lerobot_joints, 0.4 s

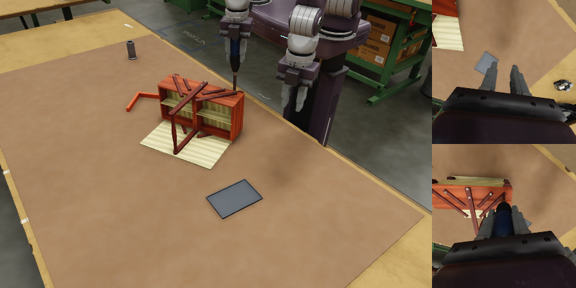R joints -39 14 27 107 0 33 0, 330 29 311, 0 0 -100, -63 78 0, 34. L joints 22 28 2 127 0 23 1, 360 312 293, 0 0 -100, -38 93 0, 30. Torso joints 827. Base. Camera 987 816 802, -45 -62 -64, -81 59 0
{"right_j1.pos": -38.8, "right_j2.pos": 13.7, "right_j3.pos": 26.5, "right_j4.pos": 106.7, "right_j5.pos": 0.1, "right_j6.pos": 32.8, "right_j7.pos": -0.5, "right_grip.pos": 36, "left_j1.pos": 22.1, "left_j2.pos": 27.8, "left_j3.pos": 1.7, "left_j4.pos": 127.1, "left_j5.pos": -0.4, "left_j6.pos": 23.2, "left_j7.pos": 0.6, "left_grip.pos": 32, "t1.pos": 826.9, "forward.pos": 0.0, "left.pos": 0.0, "turn_left.pos": 0.0}

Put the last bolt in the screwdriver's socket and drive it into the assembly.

{"right_j1.pos": -38.8, "right_j2.pos": 14.3, "right_j3.pos": 27.0, "right_j4.pos": 106.6, "right_j5.pos": -0.1, "right_j6.pos": 31.7, "right_j7.pos": -0.3, "right_grip.pos": 0, "left_j1.pos": 22.2, "left_j2.pos": 27.9, "left_j3.pos": 1.7, "left_j4.pos": 127.0, "left_j5.pos": -0.4, "left_j6.pos": 23.2, "left_j7.pos": 0.6, "left_grip.pos": 32, "t1.pos": 827.0, "forward.pos": -0.1, "left.pos": -0.1, "turn_left.pos": 0.0}
